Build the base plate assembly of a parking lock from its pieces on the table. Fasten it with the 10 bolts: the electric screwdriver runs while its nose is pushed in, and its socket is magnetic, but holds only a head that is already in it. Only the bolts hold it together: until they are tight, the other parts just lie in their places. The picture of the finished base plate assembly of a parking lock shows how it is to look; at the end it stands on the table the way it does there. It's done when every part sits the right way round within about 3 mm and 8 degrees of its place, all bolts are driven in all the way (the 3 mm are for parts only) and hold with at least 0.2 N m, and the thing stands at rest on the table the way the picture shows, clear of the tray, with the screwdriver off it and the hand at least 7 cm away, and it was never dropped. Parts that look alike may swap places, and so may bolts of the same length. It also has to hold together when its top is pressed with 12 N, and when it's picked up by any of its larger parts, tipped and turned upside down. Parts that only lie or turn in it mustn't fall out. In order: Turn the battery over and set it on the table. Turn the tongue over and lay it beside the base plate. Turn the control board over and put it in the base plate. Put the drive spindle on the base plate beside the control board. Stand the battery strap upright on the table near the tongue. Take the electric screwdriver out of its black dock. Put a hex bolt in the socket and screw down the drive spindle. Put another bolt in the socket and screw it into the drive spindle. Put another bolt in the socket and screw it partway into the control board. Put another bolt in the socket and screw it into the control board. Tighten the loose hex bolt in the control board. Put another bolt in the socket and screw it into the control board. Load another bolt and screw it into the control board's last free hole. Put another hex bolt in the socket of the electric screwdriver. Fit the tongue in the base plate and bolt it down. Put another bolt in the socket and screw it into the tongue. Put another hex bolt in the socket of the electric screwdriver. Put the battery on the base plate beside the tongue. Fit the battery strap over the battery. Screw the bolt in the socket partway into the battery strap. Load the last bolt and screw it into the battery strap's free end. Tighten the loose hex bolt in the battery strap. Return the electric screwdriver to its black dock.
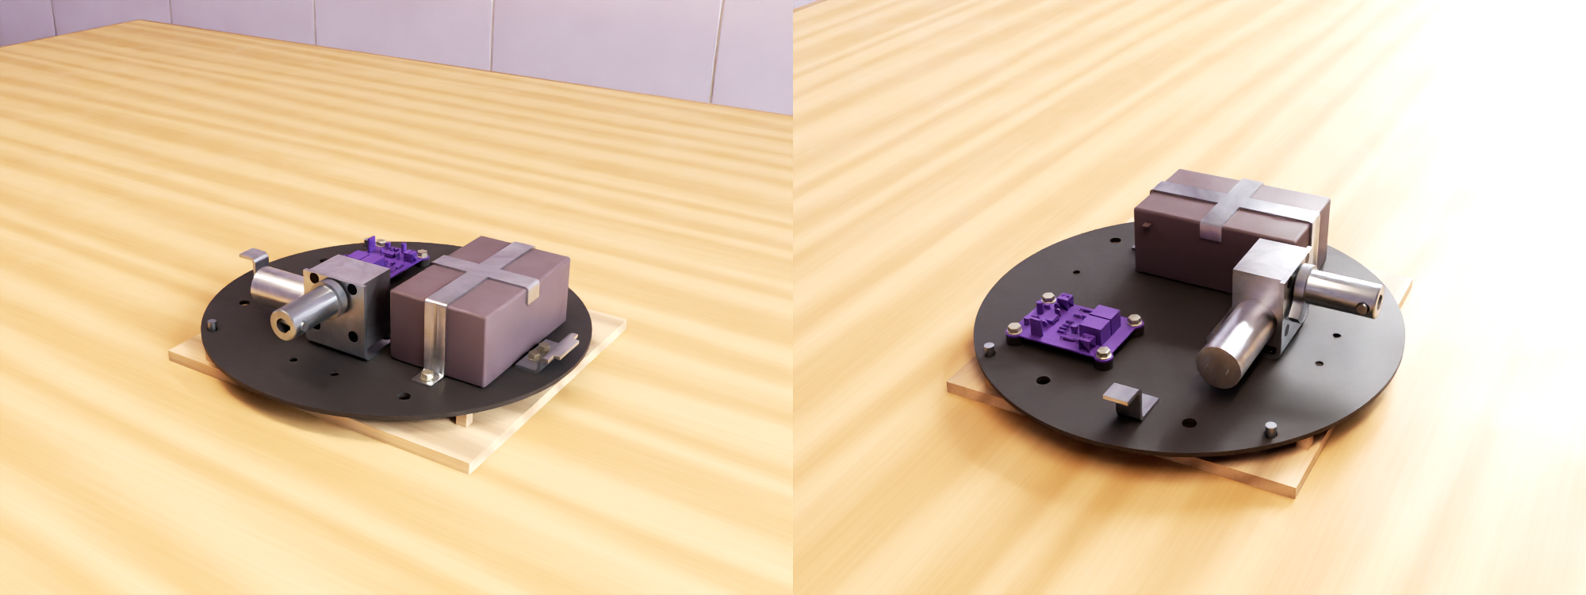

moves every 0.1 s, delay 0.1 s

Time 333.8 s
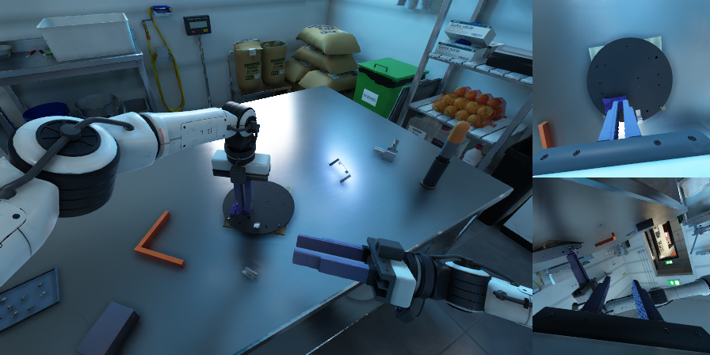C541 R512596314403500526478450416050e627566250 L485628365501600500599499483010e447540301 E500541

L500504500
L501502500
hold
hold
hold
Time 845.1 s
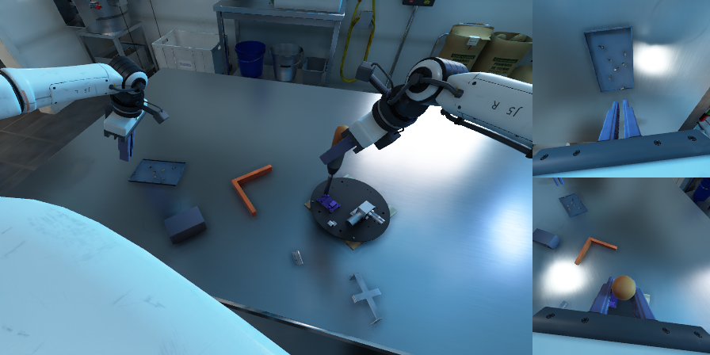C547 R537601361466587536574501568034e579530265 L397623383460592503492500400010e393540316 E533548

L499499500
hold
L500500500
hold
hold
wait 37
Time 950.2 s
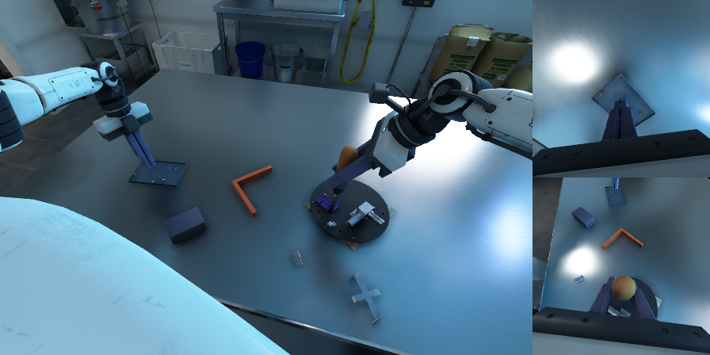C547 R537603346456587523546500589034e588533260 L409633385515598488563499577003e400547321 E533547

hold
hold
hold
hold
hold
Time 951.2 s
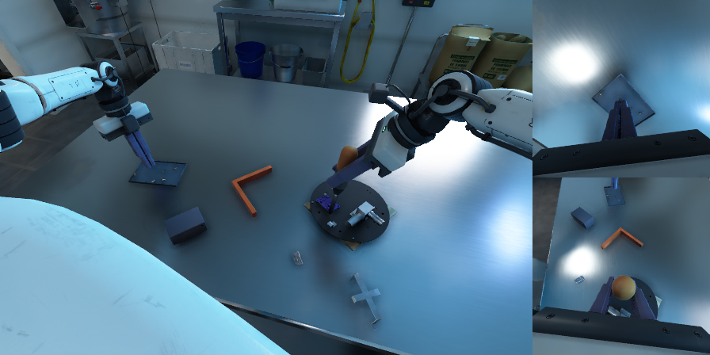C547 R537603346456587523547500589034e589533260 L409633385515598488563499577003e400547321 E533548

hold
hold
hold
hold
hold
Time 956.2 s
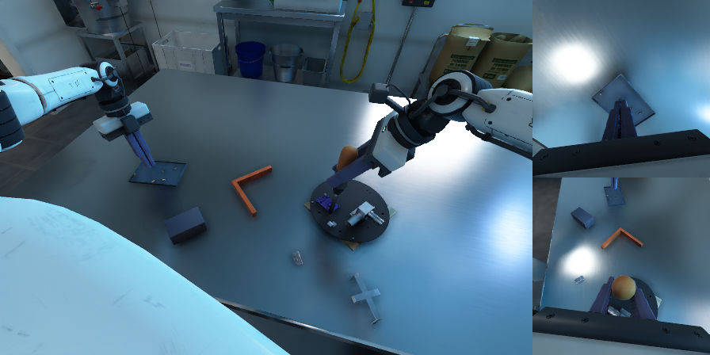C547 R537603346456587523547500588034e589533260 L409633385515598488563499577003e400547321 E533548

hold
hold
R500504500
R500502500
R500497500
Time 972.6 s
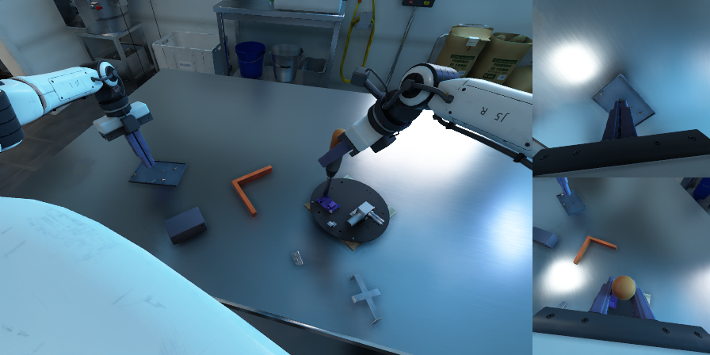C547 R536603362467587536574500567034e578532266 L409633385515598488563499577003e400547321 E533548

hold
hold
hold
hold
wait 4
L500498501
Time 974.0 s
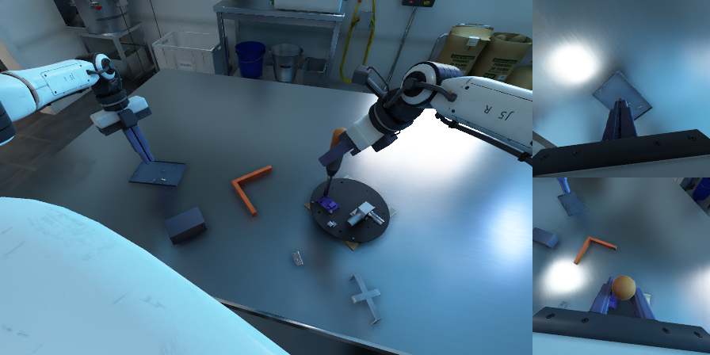C547 R536602361467587536574500567034e578531265 L411628385517598488567498574003e399545320 E533547

R500482500 L527492483502520491500
R499480500 L533498480503525489500
R499480499 L537501478505528488500
R499479499 L537501477505528488500
R500479497500499501500 L537499478506527487500
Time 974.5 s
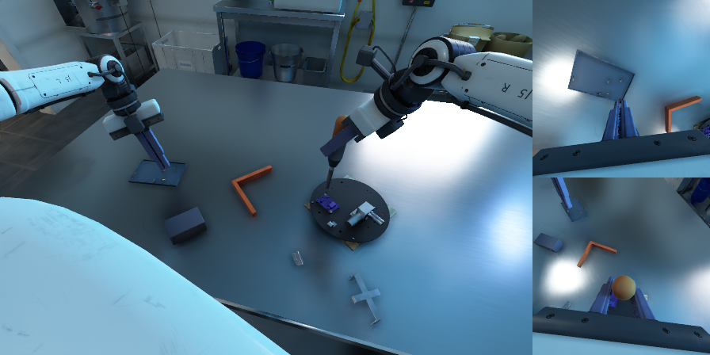C547 R536593361467587537574500567034e579527265 L429626375528595485591480537003e392543315 E533548

R501482495501499502500 L538497478507527487500
R502487491502498504500 L537496478508527487500
R502493484504496507500 L535496480508526487500
R502498477505495510500 L536497480509526486500
R502501471506494512500 L537498480510526486500
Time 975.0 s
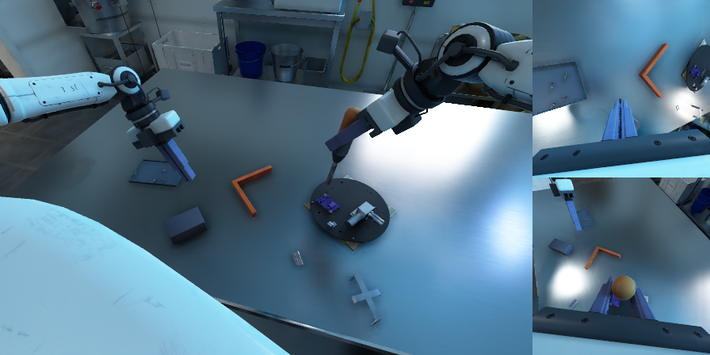C547 R537586356459582539571502571034e587523260 L450624363541589481588456483003e389542312 E533547

R503503468507493513500 L537500479510525486500
R503503468508493513500 L538500479511525486500
R504504468507493513500 L538500479512524486500
R505506469507493513500 L537499479513524485500
R506506469508493513500 L536499478514524485500e503501503
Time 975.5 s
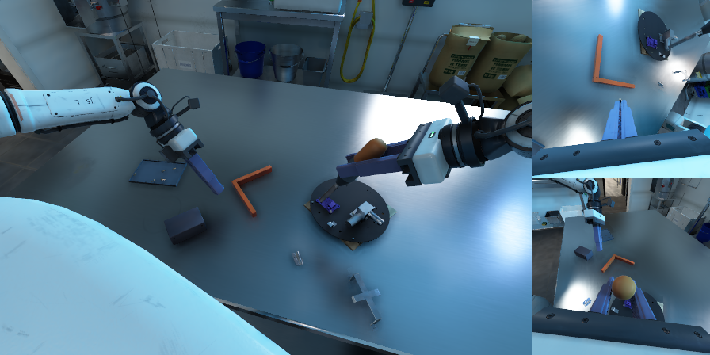C547 R539588338435563543560508579034e609535242 L472623351553581476554446436003e390544312 E533548

R505505468508493513500 L536499478514523485500
R505503468508494513500 L535497478515522485500
R504503468508494513500 L534496477515522485500
R502504470508495512500 L534495477516521484500
R500505474507496510500 L535495478517520484500
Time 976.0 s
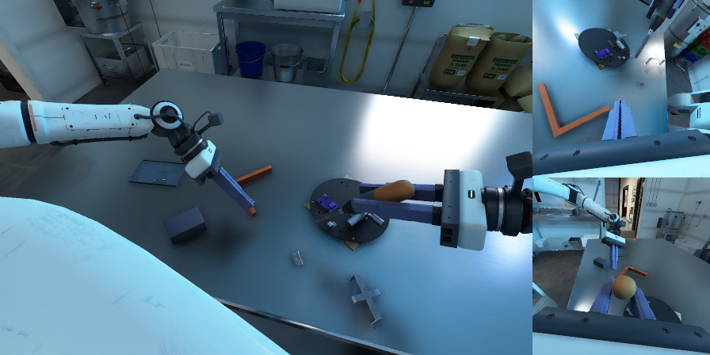C547 R541591321418538542549508587034e617555222 L492621338564572472505461408003e392546314 E533547

R497505483505496508500 L534497478517520485500
R494507492503497505500 L533501479517519485500
R492508498 L531506481514515487500e511512508
R492508501 L526510485511511490500
R494506502 L520512490507507494500
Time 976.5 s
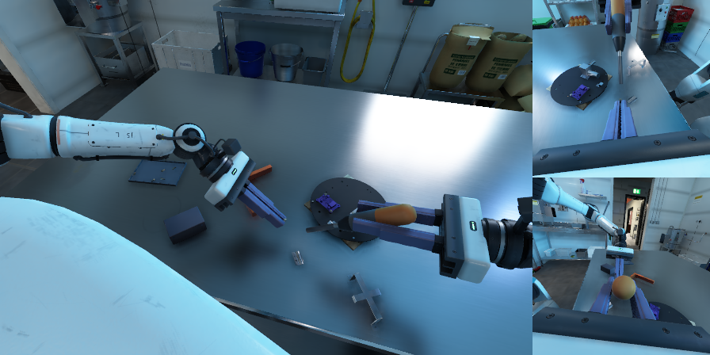C547 R539594315413527541544507590034e616564215 L510621326572562470466494406003e397551317 E533548

R496504502 L514513492503503497500
L509512495
R499501500 L505509497
L503504499
hold
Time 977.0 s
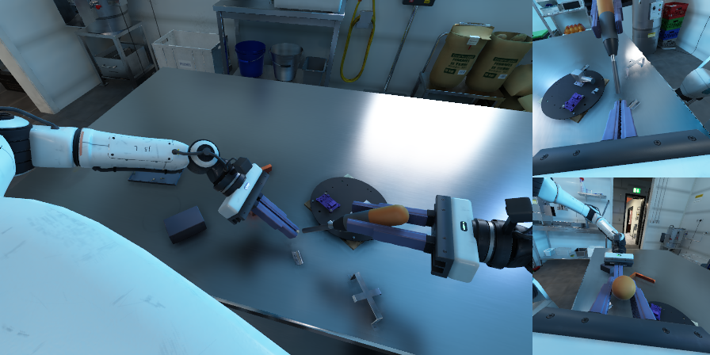C547 R537596315413527541544507590034e615566216 L517626323573561469462500408003e401556319 E533547

hold
L500500499
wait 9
R500499500500500501500
hold
hold
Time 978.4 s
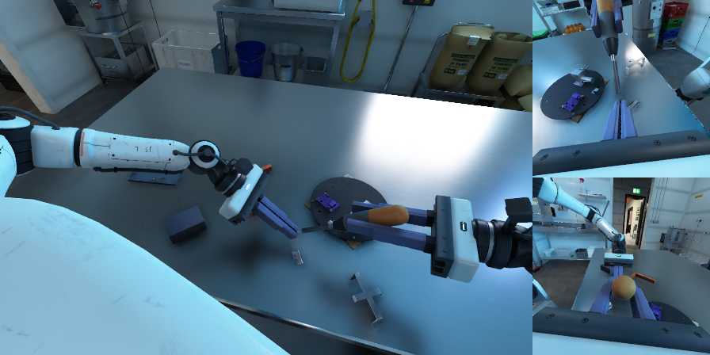C547 R537596316413526541544507590034e615566216 L517627323573561469462500408003e402557319 E533547

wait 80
R500501499
R499504499
R499506500
R498506501
R496504501
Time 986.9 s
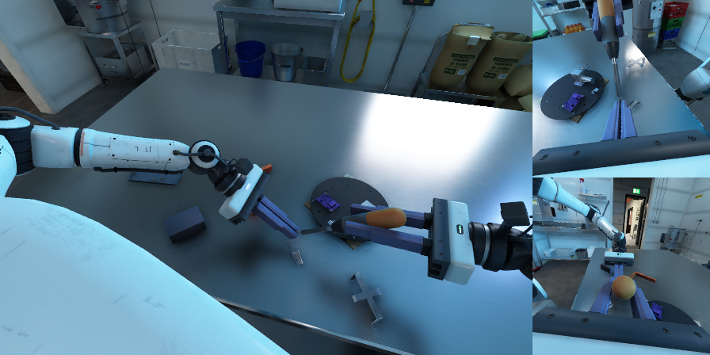C547 R537598316412526541544507590034e614567216 L517627323573561469462500408003e401557319 E533547

R496504501
R496504500 L500500500500500500509
R496506500 L501499500500500500509
R497505500 L502497499500500499509
R498504501
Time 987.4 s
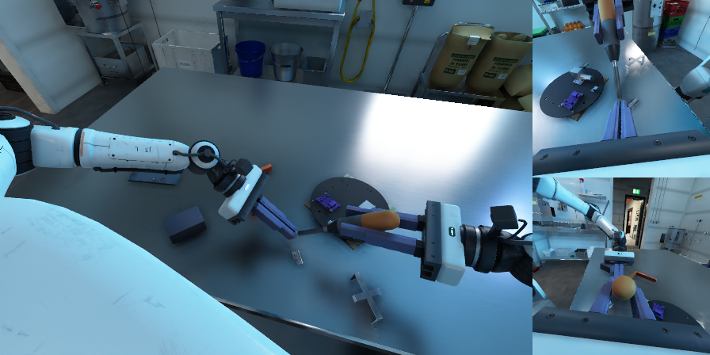C547 R535600316412526541544507590034e614569217 L516628323572562470462499408003e401556319 E533547

hold
R497500500 L502498500500501499509
hold
hold
R500498499
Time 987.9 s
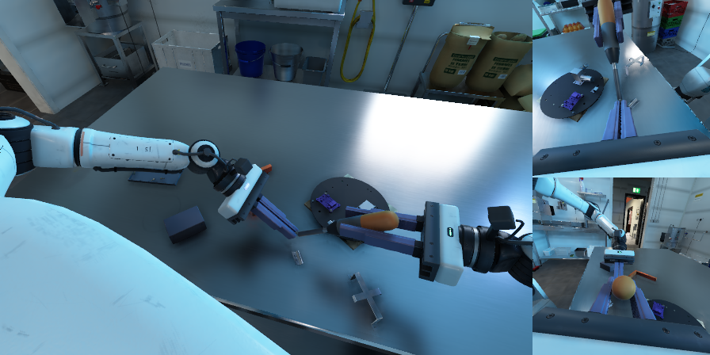C547 R535601316413527541544507589034e614569217 L516627323573561469461500408003e401556319 E533548

R501495498
R503492497
R504489498
R503489499
R502492499
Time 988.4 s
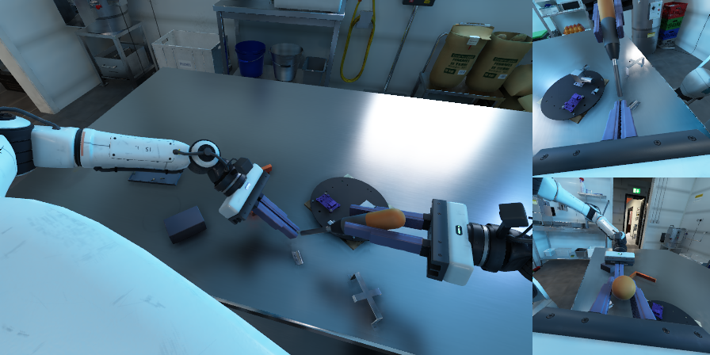C547 R537597315413526541544507590034e615567216 L517626323573561469461500408003e402557319 E533547

hold
hold
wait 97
R500500501
R498501501
R496502502
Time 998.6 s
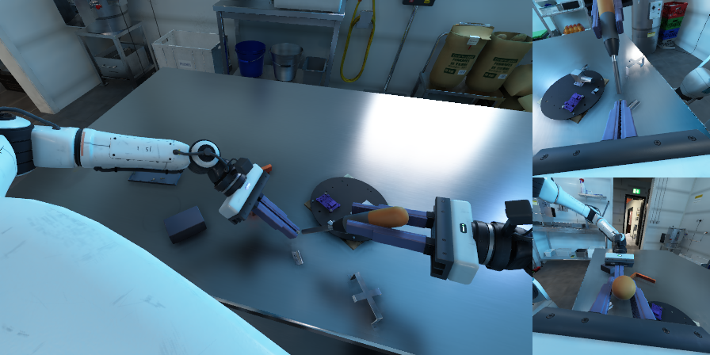C547 R537596315413526541544507590034e615566216 L517627323573561469461500408003e402557319 E533548

R495503503
R496505503
R496505502
R496504501
R495504502
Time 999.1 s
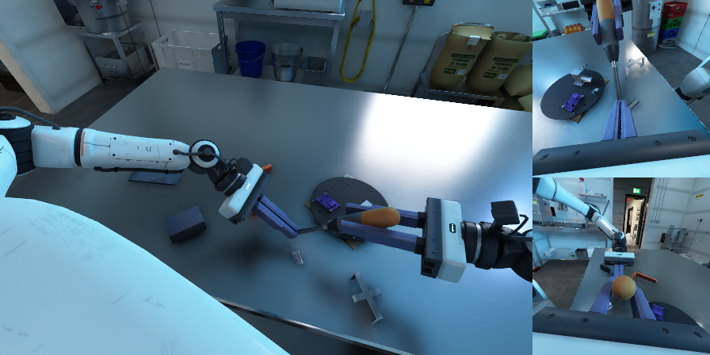C547 R535599316413526541544507590034e614568218 L516627323573561469461500408003e402557319 E533548

R494505502
R495504502
R497503501
R497502501 L503496497500500499500
L503496498500500499509
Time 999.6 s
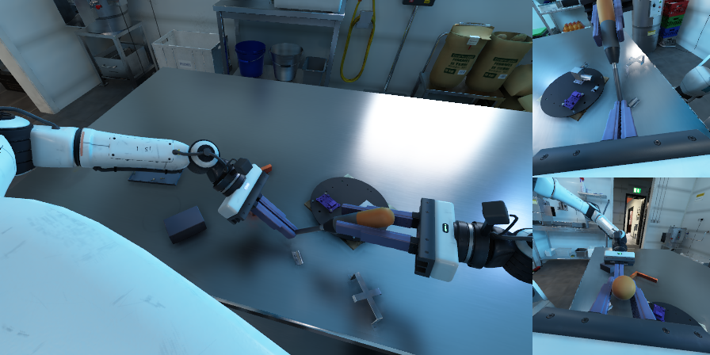C547 R534600317412526540543507590034e613569219 L516628324572562470462500408003e401556319 E533547

hold
R499501500 L504497497499500498509
R501499499
R502497499
R502497499 L502496499
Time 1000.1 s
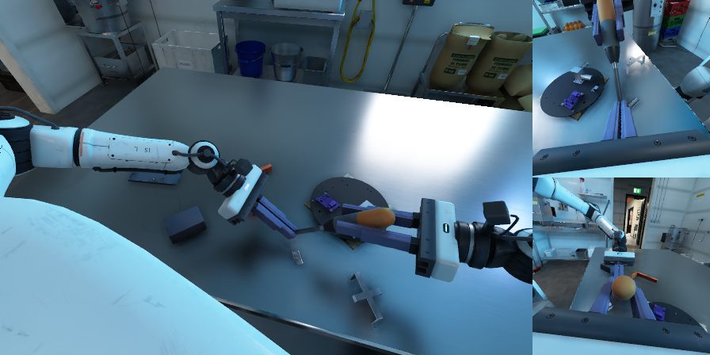C547 R534600317412526540543507590034e613568218 L516627323573562470462500407003e401556319 E533548

hold
R501499500
L501499499
hold
hold
hold
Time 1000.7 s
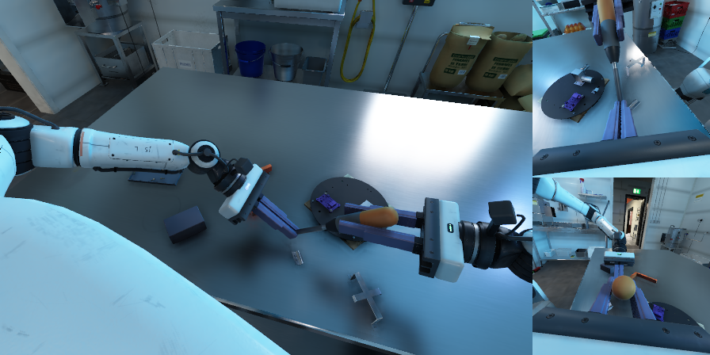C547 R535599316412526540544507590034e614568218 L517627323573561470462500408003e401556319 E533548

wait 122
L500500500500501500514
L500500500500501500507
hold
hold
hold
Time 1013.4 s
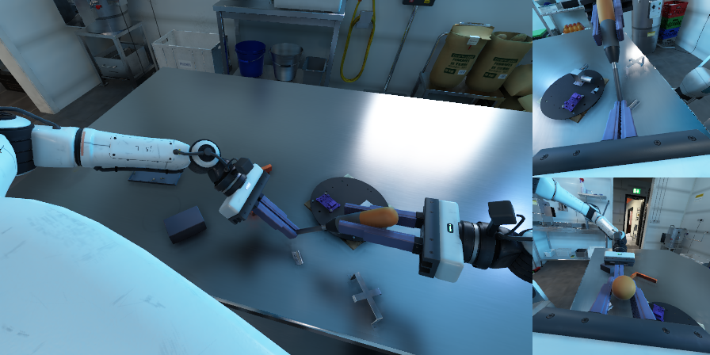C547 R535599317413526541544507590034e614568218 L517627323573561469461500408015e402557319 E533548

L500500500500499500497
hold
L499501500500500500500
L499501500500500500509
L500500500500500500497
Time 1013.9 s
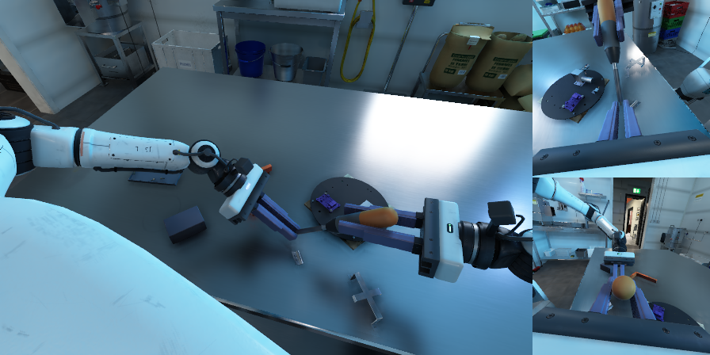C547 R535599317413526541544507590034e614568218 L517627323573561470462500408014e402556319 E533547

hold
hold
hold
R501498499 L499500500500500500497
R504495498 L498500501
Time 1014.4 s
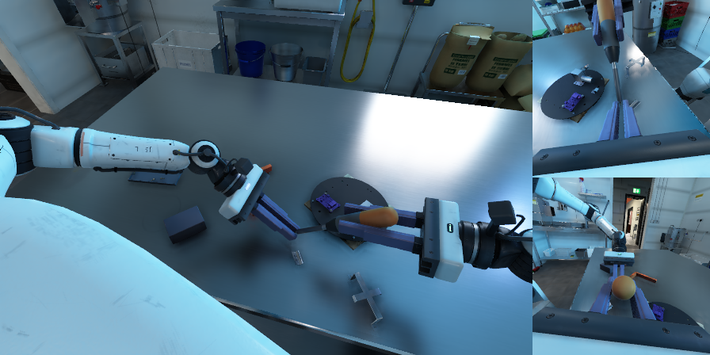C547 R535599317413526541544507590034e614568218 L517627323573561470462500408011e402557319 E533548

R507490498500500499500 L495498502500500500505
R508486499 L491495504
R506483506498501496500 L485491507502501501500
R502482515495502492500 L479488510504502501500
R497484526493502487500 L471490514508504503500
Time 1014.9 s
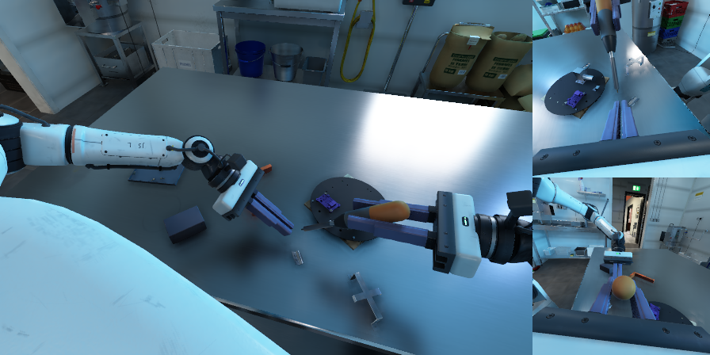C547 R538593317414530541545507589034e616563218 L512625325573562470461501408005e399554318 E533547

R493487535491503483500 L464494518512506505500
R491488541490505480500 L459497522515508507500
R489489543490506479500 L455499523517510508500
R490490543490505480500 L453500525518511509500
R492491543490505480500 L453499527517511510500
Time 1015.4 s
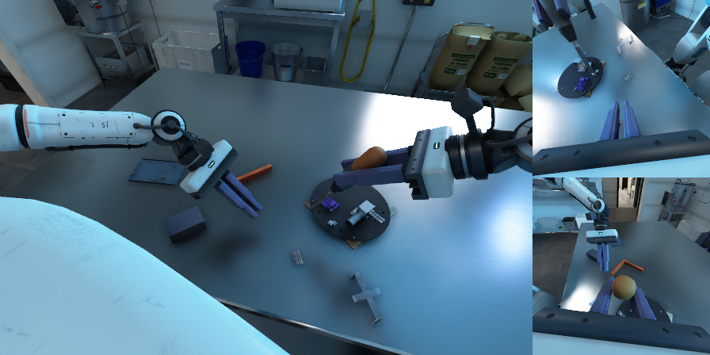C547 R534586336432563538553506585034e609537242 L492622335562575478449518416010e390545312 E533548

R494496538492505482500 L453499527516511511500
R495502532494505484500 L451499526516512511500
R497511522496504489500 L451499526515513511500
R498519512498502494500 L451499527514513512500
R499523505499501497500 L452499527514513513500
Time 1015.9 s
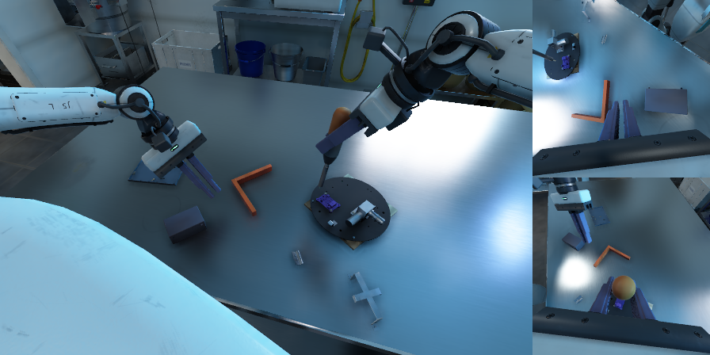C547 R530586355458586531560501580034e582524263 L464622350542591493427529438010e384537305 E533548

R500521502 L454500527513514513500
R499515500 L452501526512514513500
R500510499 L450500524511514514500
R500504498 L451499523510514515500
L452500524510514515500
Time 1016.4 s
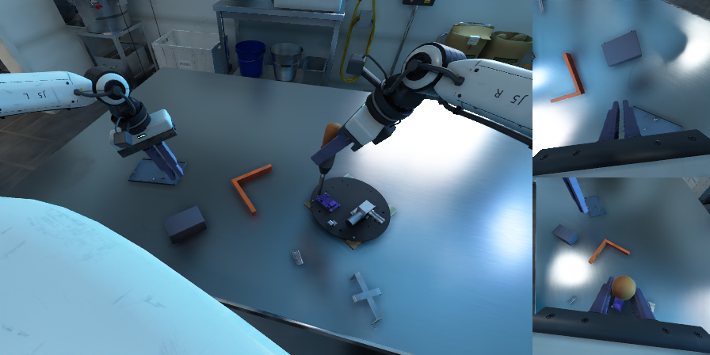C547 R530597356461587530561500579034e579528265 L437622364518598508408520467010e381534302 E533548

L458504522508512513500
L465510518506510511500
L476517512504507508500
L487523506503503505500
L495522503
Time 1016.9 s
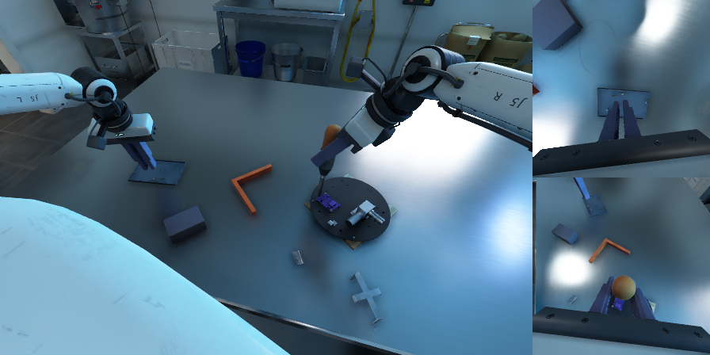C547 R530597356461587530561500579034e579528265 L415626375499598518401501489010e381533301 E533548

L499516500501500501500
L500508500
hold
L500500500
hold
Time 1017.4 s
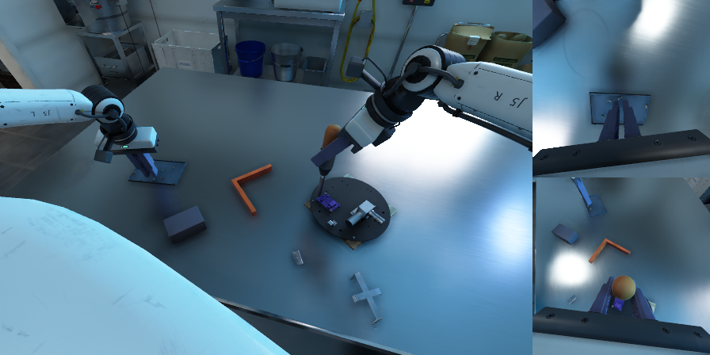C547 R530597356461587530561500579034e579528265 L414634376497598520401499490010e382535303 E533548

hold
hold
hold
L500500500
hold
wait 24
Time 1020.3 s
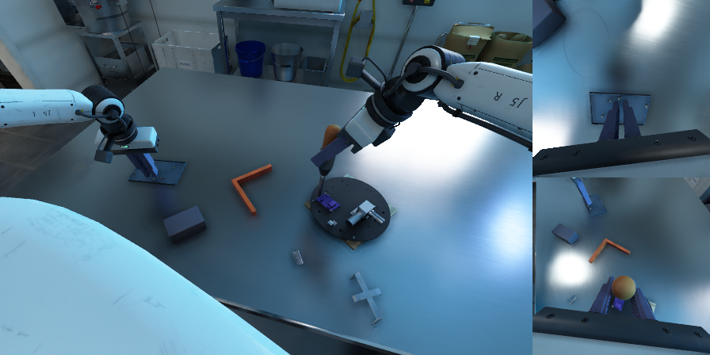C547 R530597356461587530561500579034e579529265 L414634376497598520401499490010e382535303 E533548

hold
hold
hold
hold
hold
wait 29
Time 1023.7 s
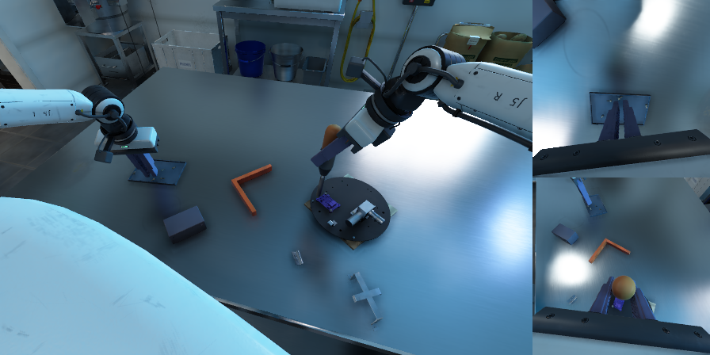C547 R530597356461587530561500579034e579529265 L414634376497598520401499490010e382535303 E533547

hold
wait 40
R501500500
R501501500
R501503499
R501504499
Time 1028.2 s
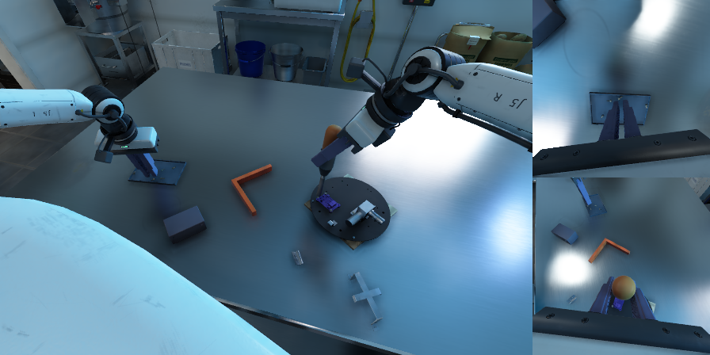C547 R530598356461587530561500579034e579529265 L414634376497598520401499490010e382535303 E533547

R501504499
R500504499
R500503499
hold
R500499500499500500500
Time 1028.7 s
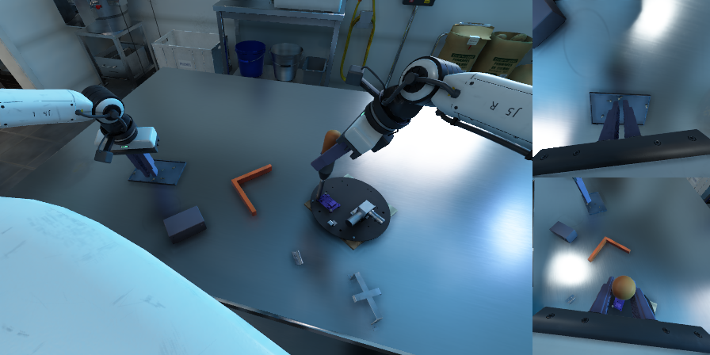C547 R530600356461587531561500579034e580530265 L414634376497598520401499490010e382535303 E533547

hold
hold
hold
hold
hold
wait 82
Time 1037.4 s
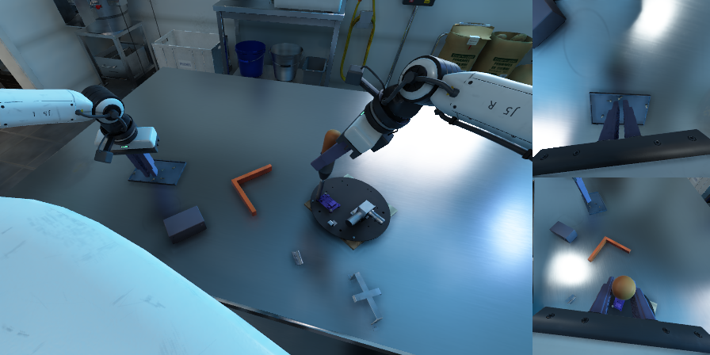C547 R530600356461587530561500579034e579530265 L414634376497598520401499490010e382535303 E533548

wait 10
L500498500
L500496500499499500500
L500495499498494499500
L500494499498488499500
L500495499497481499500
L499497499495475499500
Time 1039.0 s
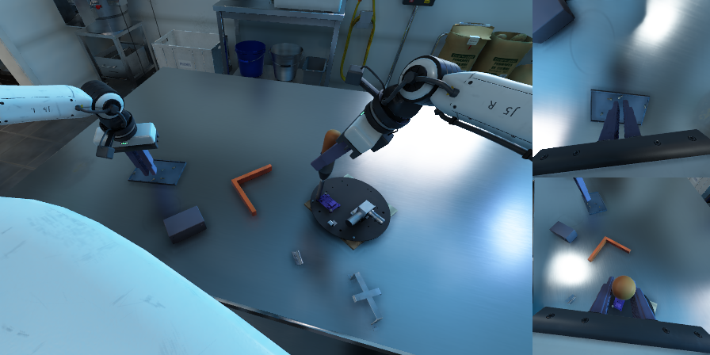C547 R530600356461587530561500579034e579530265 L414632376496598518402499481010e382536303 E533548

L498499499495471499500
L498500498495470500500
L499500497496470501500e509505510
L498500498496470501500
L498500498496470502500
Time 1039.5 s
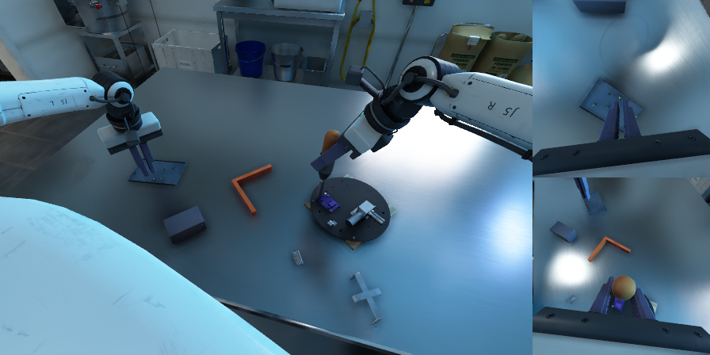C547 R530601356461587530561500579034e579531265 L414632375490599505426496433010e386541308 E533548

R500500499 L499500498497470503500
L498499499498470504500
L498500498497470505500e511505511
L498500497497470506500
L498499499498471506500
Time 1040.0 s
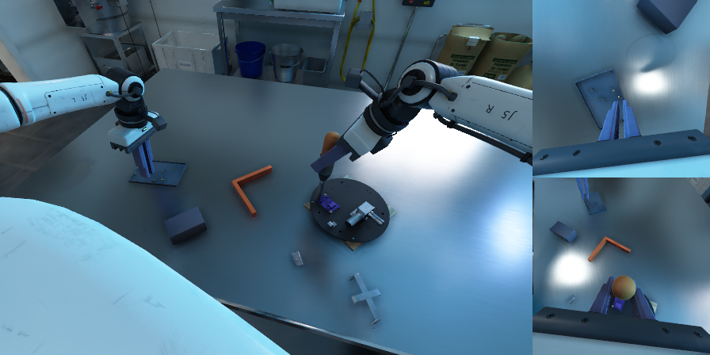C547 R530601356461587530561500579034e579531265 L413632374486599491477488404010e392544314 E533547

L498500498499471507500
L498500498499470508500
L498499497499471509500
L498499497499471510500
L499499498500472510500
